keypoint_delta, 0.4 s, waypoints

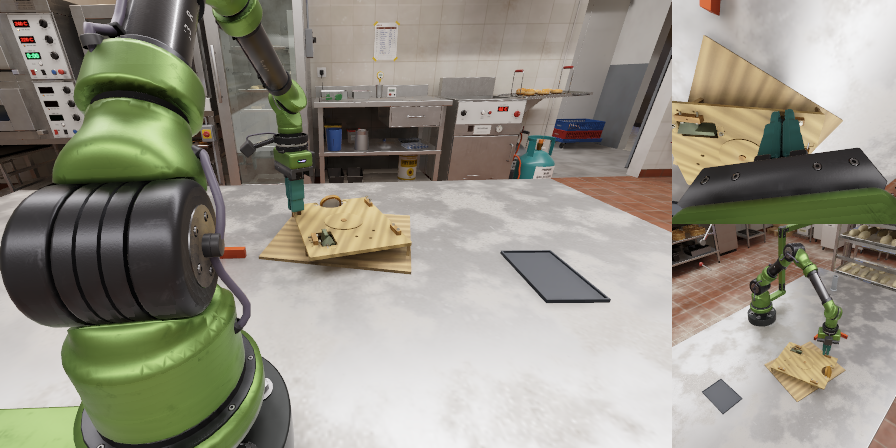R -92 255 644, 0 100 0, -51 0 86, 6. Camera 314, -1 43 90, 100 1 0

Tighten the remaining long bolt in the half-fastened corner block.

R500500503485500493516500509
